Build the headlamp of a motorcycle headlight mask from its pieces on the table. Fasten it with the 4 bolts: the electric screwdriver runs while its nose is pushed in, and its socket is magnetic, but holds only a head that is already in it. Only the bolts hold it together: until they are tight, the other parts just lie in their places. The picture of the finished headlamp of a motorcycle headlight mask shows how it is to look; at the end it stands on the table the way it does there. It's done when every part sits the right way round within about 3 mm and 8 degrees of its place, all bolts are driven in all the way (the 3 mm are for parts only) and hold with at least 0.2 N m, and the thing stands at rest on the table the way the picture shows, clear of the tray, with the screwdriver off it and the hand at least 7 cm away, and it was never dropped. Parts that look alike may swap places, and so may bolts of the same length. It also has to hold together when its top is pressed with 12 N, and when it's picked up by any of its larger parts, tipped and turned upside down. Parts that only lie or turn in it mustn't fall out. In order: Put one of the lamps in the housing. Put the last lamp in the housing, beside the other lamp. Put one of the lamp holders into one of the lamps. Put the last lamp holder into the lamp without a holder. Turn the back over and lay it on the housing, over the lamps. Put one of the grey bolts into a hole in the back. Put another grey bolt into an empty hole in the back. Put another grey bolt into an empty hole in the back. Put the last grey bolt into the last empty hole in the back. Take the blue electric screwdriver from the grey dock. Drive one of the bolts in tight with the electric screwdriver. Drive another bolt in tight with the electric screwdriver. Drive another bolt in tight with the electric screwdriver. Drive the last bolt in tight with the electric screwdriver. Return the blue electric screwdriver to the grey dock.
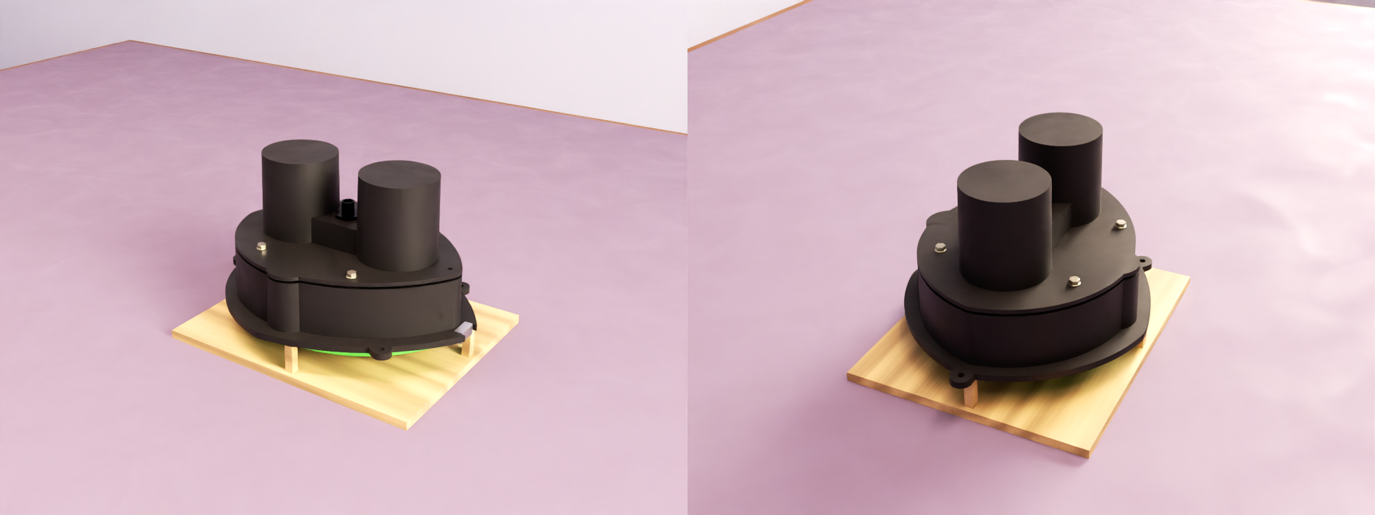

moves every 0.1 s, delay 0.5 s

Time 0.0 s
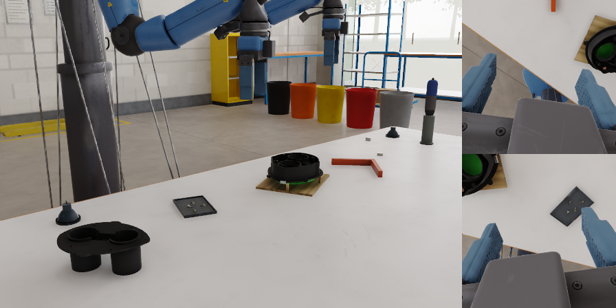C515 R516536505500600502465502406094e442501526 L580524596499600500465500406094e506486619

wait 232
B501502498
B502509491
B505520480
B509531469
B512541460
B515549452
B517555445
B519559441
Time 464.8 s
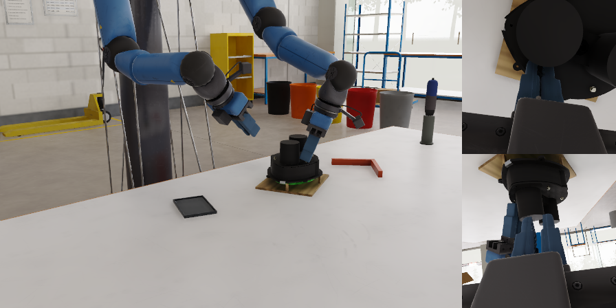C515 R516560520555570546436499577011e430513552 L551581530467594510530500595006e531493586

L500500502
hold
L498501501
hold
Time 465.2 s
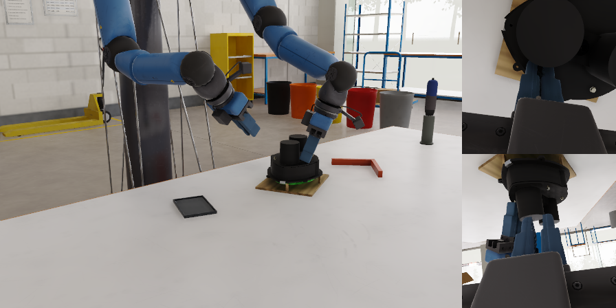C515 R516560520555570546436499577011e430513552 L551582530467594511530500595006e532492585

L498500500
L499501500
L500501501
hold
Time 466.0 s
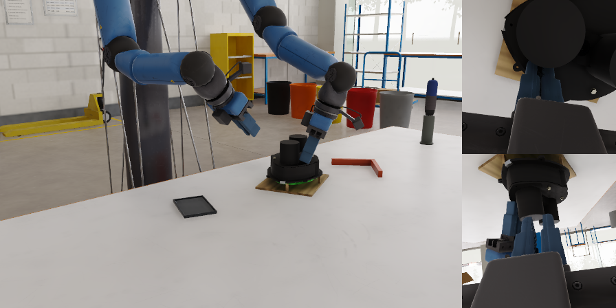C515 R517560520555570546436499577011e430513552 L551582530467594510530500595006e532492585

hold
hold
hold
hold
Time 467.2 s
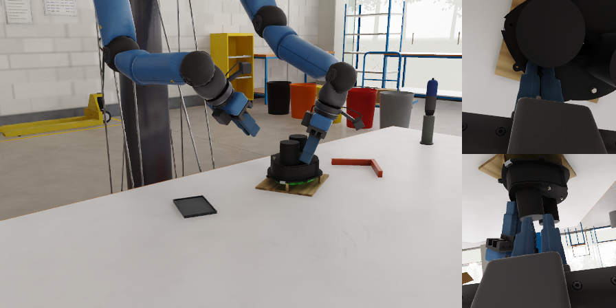C515 R516560520555570546436499577011e430513552 L551582530467594510530500595006e532492585

hold
hold
hold
hold
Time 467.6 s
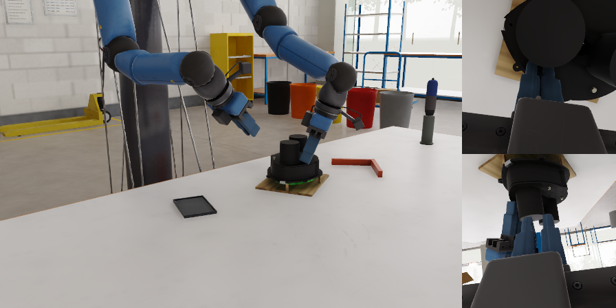C515 R516560520555570546436499577011e430513552 L551582530467594510530500595006e532492585

hold
hold
hold
hold
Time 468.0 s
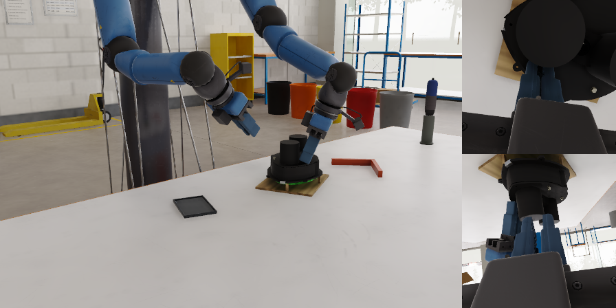C515 R516560520555570546436499577011e430513552 L551582530467594510530500595006e532492585

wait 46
L500500500500500500515
L500500500500500500505
hold
hold
hold
hold
L500500500
hold
L500499500
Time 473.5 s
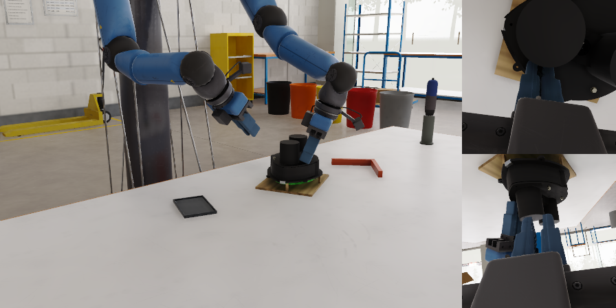C515 R516560520555570546436499577011e430513552 L551582530467594510530500595009e532492585

L502496500
L504491499
L507484497
L508477496
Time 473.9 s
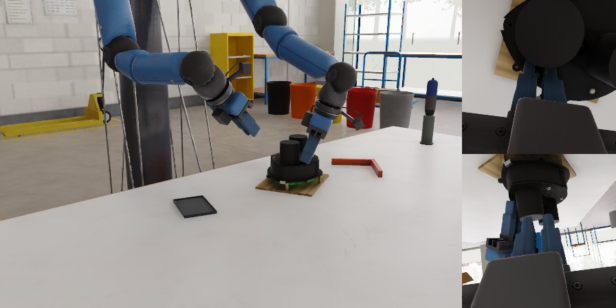C515 R516560520555570546436500577011e430513552 L551583530467594510530500595011e532492585

L505469498
L502466500
L500473501
L499483501
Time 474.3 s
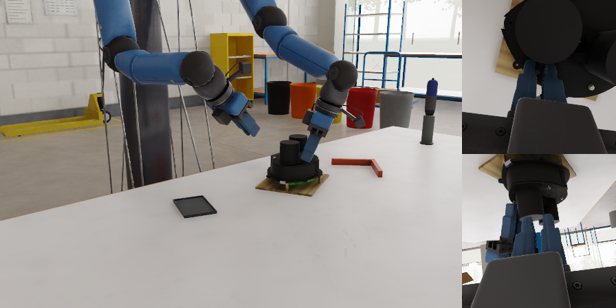C515 R516560520555570546436499577011e430513552 L552581530467594510530500595011e532493586

L499492501
hold
hold
hold
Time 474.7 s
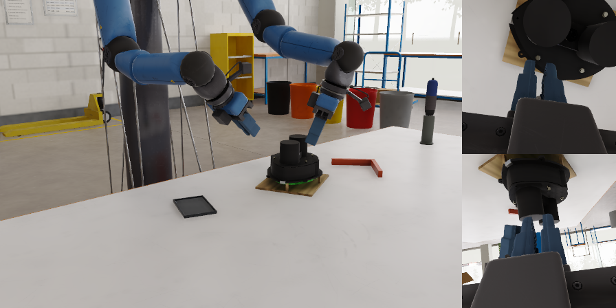C515 R516560520555570546436499577011e430513552 L554568529467594510530500595011e531495588

hold
B500503500
B500510500
B500520500
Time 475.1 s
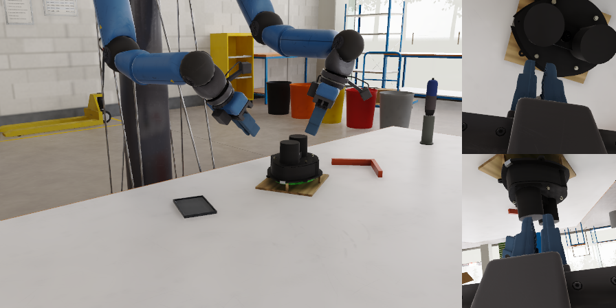C515 R516560520555570546436499577011e430513552 L554563529467594510530500595011e530496589

B500530500
L503500503500500501500 B500538500
B500545500
L502500502 B500551499
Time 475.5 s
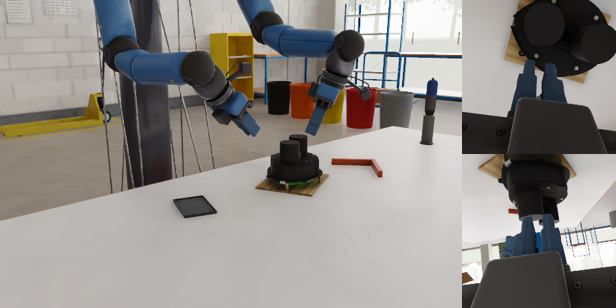C515 R517560520555570546436500577011e431513552 L554563529467594510530500595011e531496590

B500556499
B500558499
B500558499
B500556500
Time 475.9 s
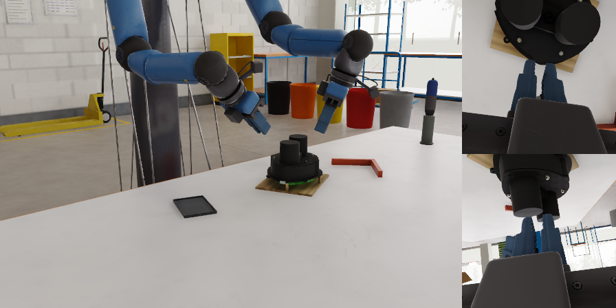C515 R526560528555570546436499577011e440513560 L563563537467594511530500595011e540496597

B500554500
B501550499
B501544499
B500537500
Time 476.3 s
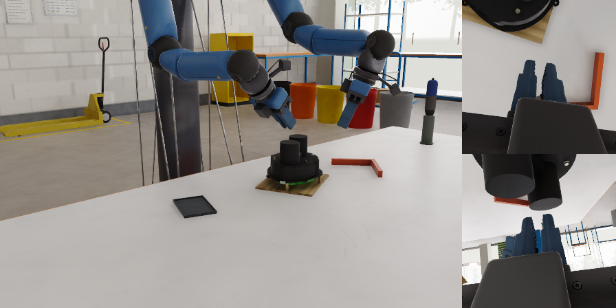C515 R544560543555570546436499577011e458513576 L582563552467594511531500595011e559496612

B499528500
B500519500
B500509500
hold
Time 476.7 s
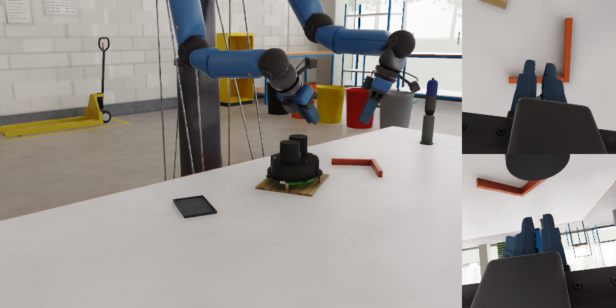C515 R563560559555570545437500577011e477513591 L601563568467594511531500595011e577496627

hold
hold
hold
hold
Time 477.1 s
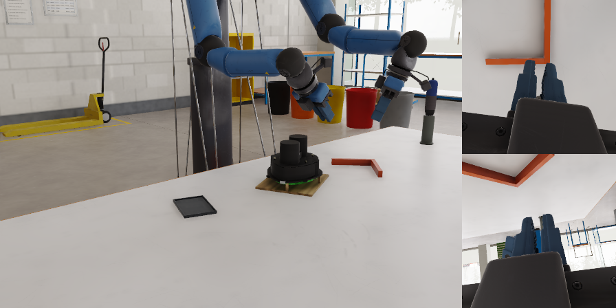C515 R574560567555570545437499577011e487513599 L611564576466594511531500595011e587496636

hold
hold
hold
hold
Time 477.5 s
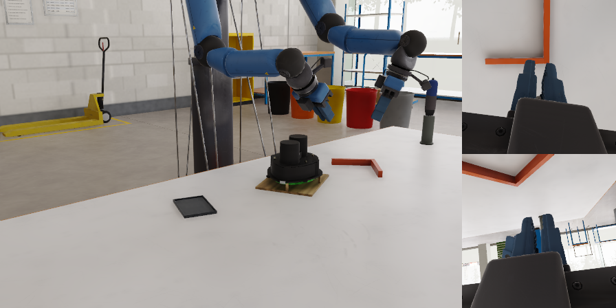C515 R573560567555570546437499577011e487513599 L610563576467594511531500595011e588496636

hold
hold
hold
hold
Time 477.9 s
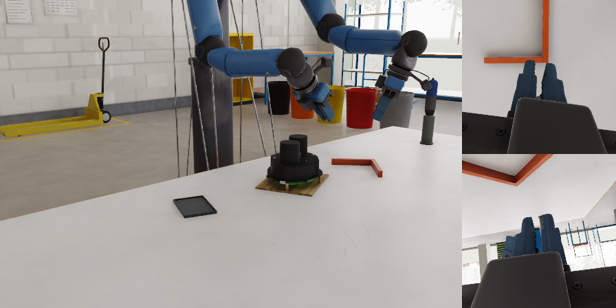C515 R574560567555570545437500577011e487513599 L611563576467594511531500595011e588496636

hold
hold
L500500500500500500540
L502500502499499499540
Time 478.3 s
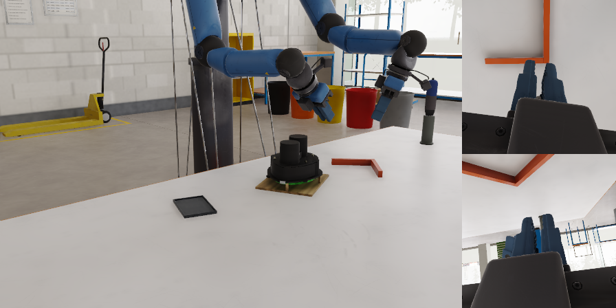C515 R573560567555570545437499577011e487513599 L611563576467594511531500595011e588496636

L504500505498496497540
L510499512497490495540
L517498521497482494540
L520498527499475493540
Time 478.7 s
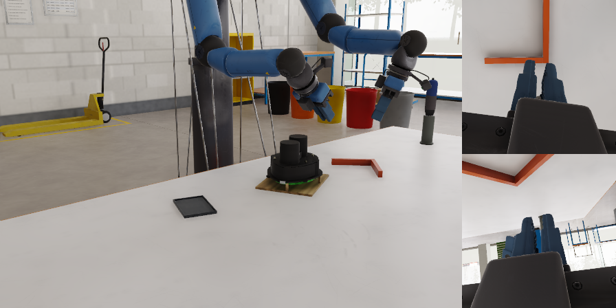C515 R573560567555570545437499577011e487513599 L611563576467594511531500595011e588496636

L522497529501470493500
L522497528503467495500
L520497526504466497500
L519497524505467497500
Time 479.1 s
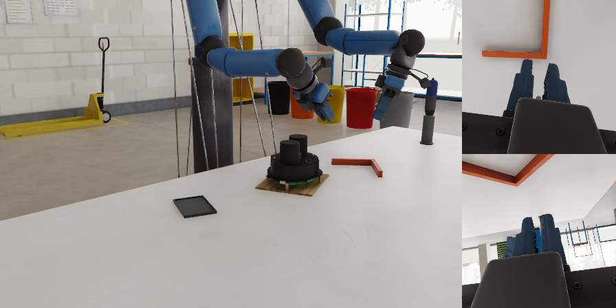C515 R573560567555570546437499577011e487513599 L613563579470595506524501597024e586499641

L519497524505467498500
L518497524505467499500
L517497523505467499500
L517497522504466498500
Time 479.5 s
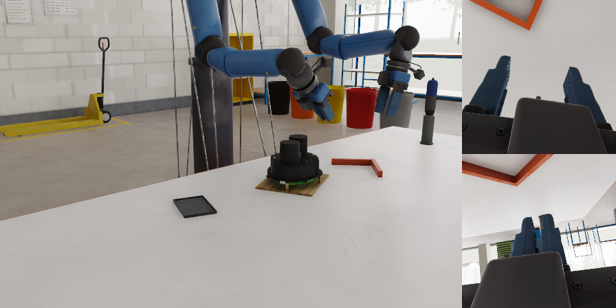C515 R573560567555570545437500577011e487513599 L623562591480598495479500598064e582506654

L516499523504466499500
L516499523504467500500
L517498522504467499500
L516498522504466499500
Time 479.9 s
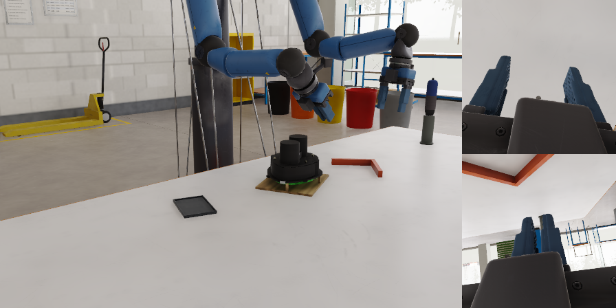C515 R573560567555570546437499577011e487513599 L631561602486599493434495575064e581509660

L516498523504466500500
L516498523503467500500
L516497523503467500500
L516497524503466500500
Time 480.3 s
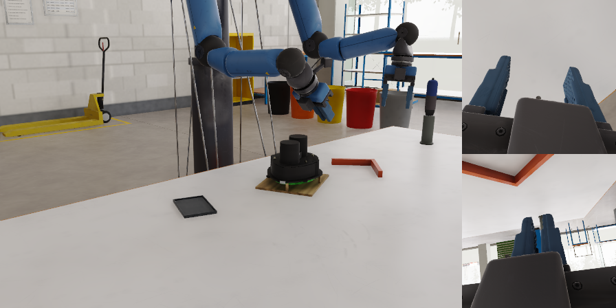C515 R573560567555570545437500577011e487513599 L639560612491599493405493532064e581510665

L517497523503466499500
L517498523503467499500
L517497524503467500500
L518497526502466500500
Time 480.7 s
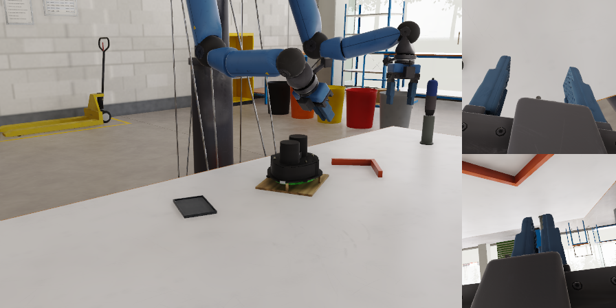C515 R573560567555570545437499577011e487513599 L646559622495600494402493480064e581510668

L519496528502466500500
L520496530502468500500
L521496531502472500500
L517497526502479500500
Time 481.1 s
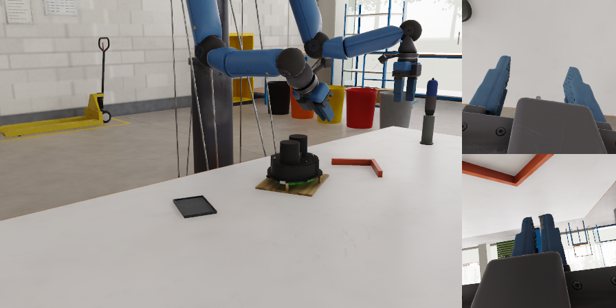C515 R573560567555570545437499577011e487513599 L653558633498600496425496434064e583510670

L511497517502487500500
L506498509501493500500
hold
hold
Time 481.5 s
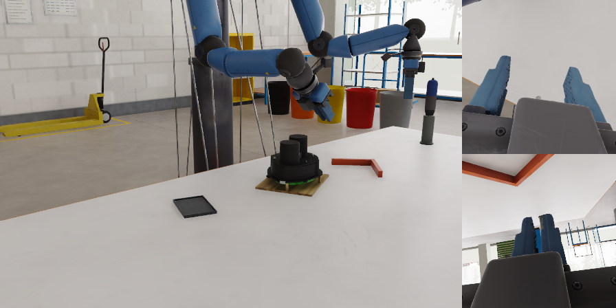C515 R573560567555570545437500577011e487513599 L661556645499600498468498405064e587509672

hold
hold
hold
hold
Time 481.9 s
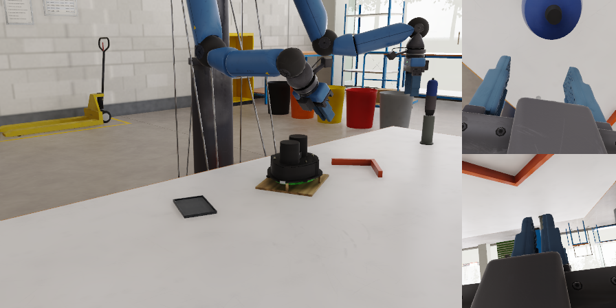C515 R573560567555570545437500577011e487513599 L667555653499600500490500400064e591508673

hold
hold
hold
hold
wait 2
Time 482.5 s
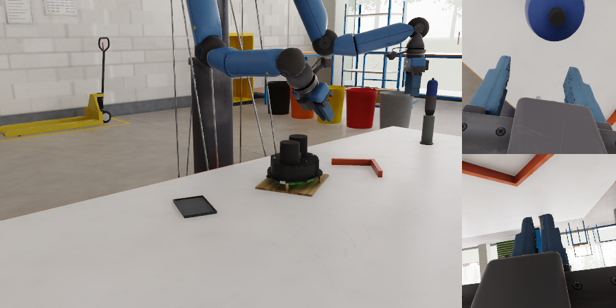C515 R573560567555570545437499577011e487513599 L667555653499600500490500400064e591508673

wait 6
L501500500
L506501500
L513503499
L521504499
L524504499
L521504499
L515503499500500499500
L512501499
L512500500
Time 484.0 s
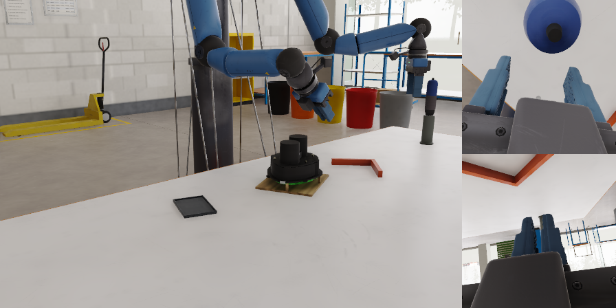C515 R573560567555570545437500577011e487513599 L670556653499600500490500400064e594506673

L511501500
L509501499
L505501499
hold
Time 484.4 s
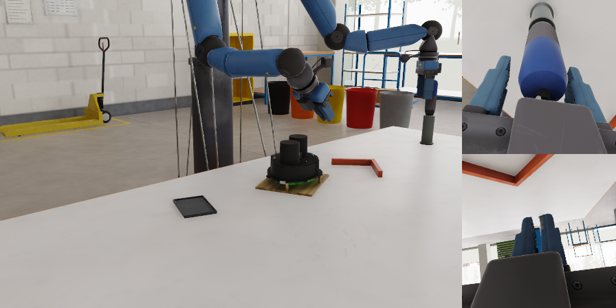C515 R574560567555570545437499577011e487513599 L679558653499600500490500400064e602502672

hold
L499499500500500500460
L499499500500500500460
L500500500500500500460
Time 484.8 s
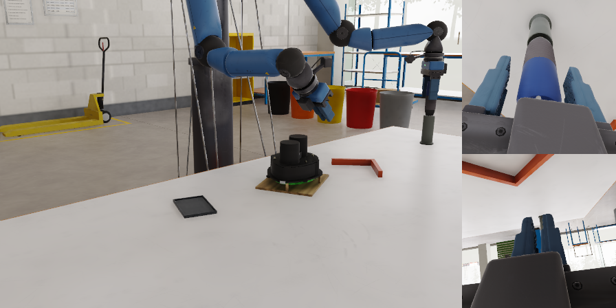C515 R573560567555570545437500577011e487513599 L684559652499600500490500400064e606499671

hold
L500500500500500500460
L500499500500500500460
hold
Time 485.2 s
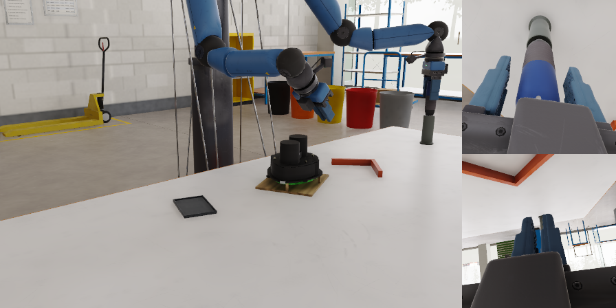C515 R573560567555570545437500577011e487513599 L684559652499600500490500400064e606499671

hold
hold
hold
hold
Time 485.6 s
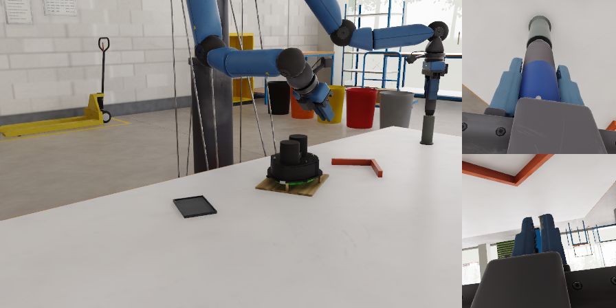C515 R573560567555570545437499577011e487513599 L684559652499600500490500400039e606499671

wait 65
R499500500499500500489 L500498500
R497500499496498501500 L499493500
R494501498492496501500 L499485500
R489502497484493502500 L500474500
R486503496477489503500 L499465500
R485503495473487504500 L499461501
R486503493470486504500 L499462501
R488502493469486504500 L497465502499500499500
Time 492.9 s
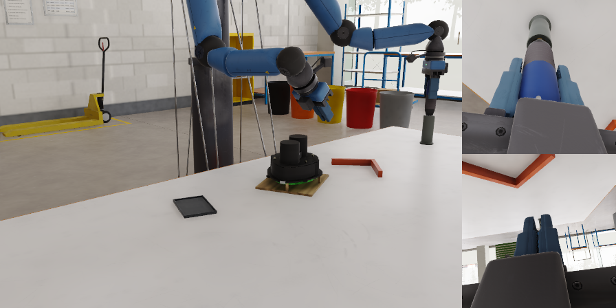C515 R573560567553573543435502576000e487513600 L684557652499600500490500400039e606499671

R489502493470486505500 L493469502499500496500
R490501493470486505500 L485474502498500491500
R490500493469485504500 L476480499497501487500
R489499493469485504500 L467489489497502489500
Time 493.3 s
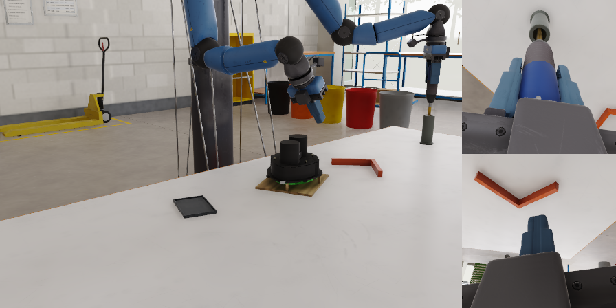C515 R567562565544587523423524559000e483514605 L684543652499600500490500400039e607499670

R489498493469486504500 L461497478497504493500
R491498493469486504500 L460500471498506496500
R492498493469486504500 L460501469499507498500
R491499493469486504500 L461502468499508499500
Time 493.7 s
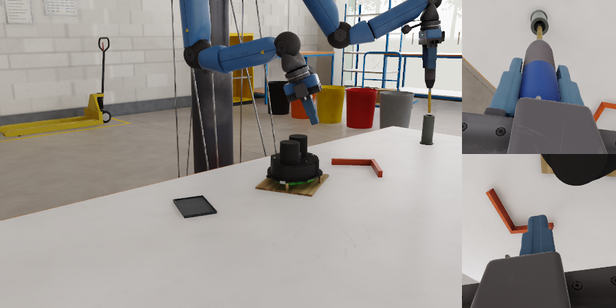C515 R563563561537592489411538525000e476515612 L679531653509600497490498401039e604501671

R491498494469486504500 L461502468498510499500
R490496495470486504500 L461500467498511499500
R489496496471487504500 L460500466499512499500
R490498496475489503500 L460500466499513500500
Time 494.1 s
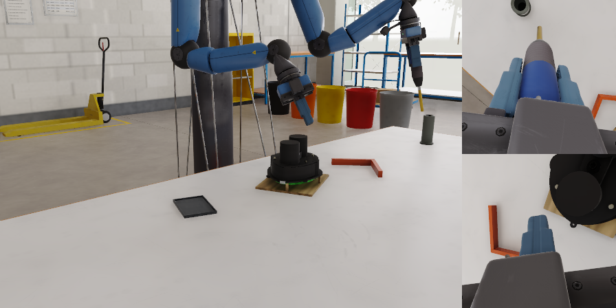C515 R558563558537581455407535487000e466514618 L663529643519598493483496402039e587509672

R491500497482491502500 L461501466499514500500
R491505495490495501500 L462501465499514500500
R492510493 L462501464500515501500
R497511493 L462500464500515501500
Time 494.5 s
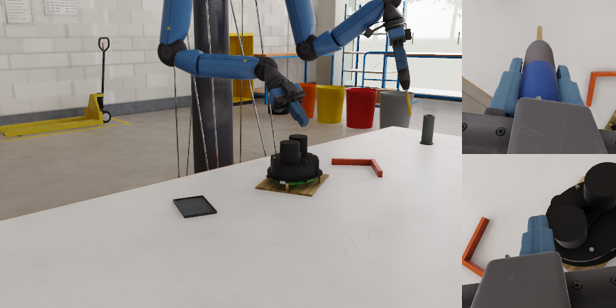C515 R554562555545557431412515455000e454513621 L646530629520597488468495405039e575512672

R501510494 L463499464500515501500
R501507496 L463499465501516501500
R500505498 L463499464501516501500
R500505500 L464499463501515501500
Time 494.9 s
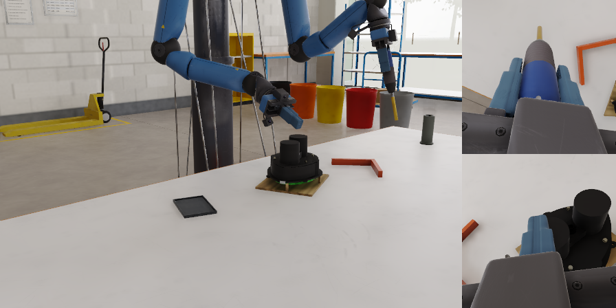C515 R550563553552541425417501444000e449511623 L628531614517597484449494414039e569513672

R499506501 L465500462501515501500
L465500461502515501500
L465499460503514501500
L467499459503513501500
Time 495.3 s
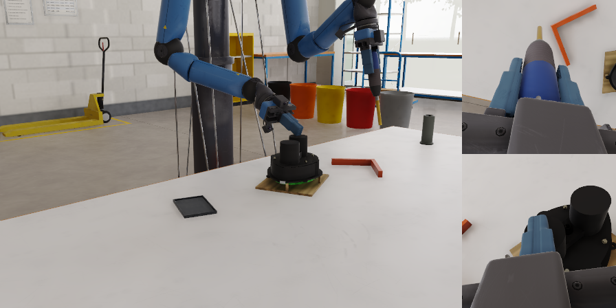C515 R550567550552541425417501444000e451512623 L612531598512598482430495429039e567513668

L468499458503512501500
L469499458505512501500
L470499458507511502500
L473498458508509502500
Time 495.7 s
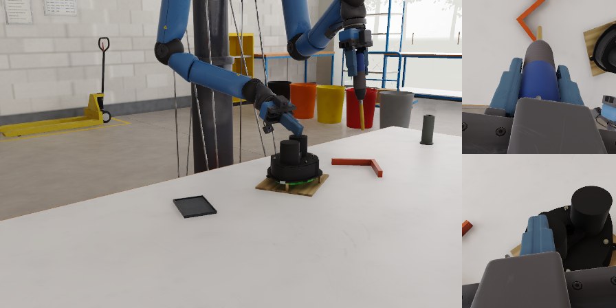C515 R551567551552539424417501444000e452512623 L596532582507598483416496446039e566511660

L474497458509508502500
L470498459506508501500
L466499461503508500500
L465500464501507500500
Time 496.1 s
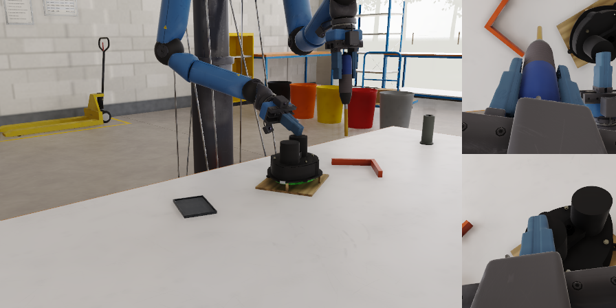C515 R551567551552539424417502444000e452512623 L582532564502599489408498462039e565506645

L466500467500506500500
L471500472499505500500
L477499478499504501500
L485499485
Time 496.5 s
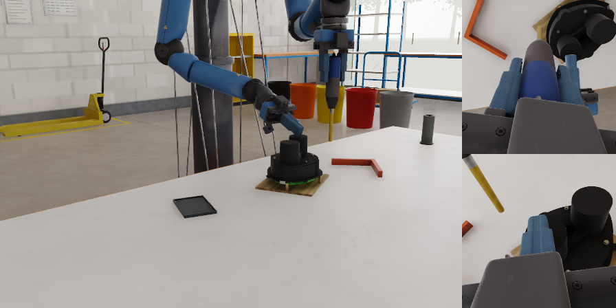C515 R551567550552539424417502444000e452512623 L569533546500600501403500474039e563494625

L493500491
L497500496
hold
hold
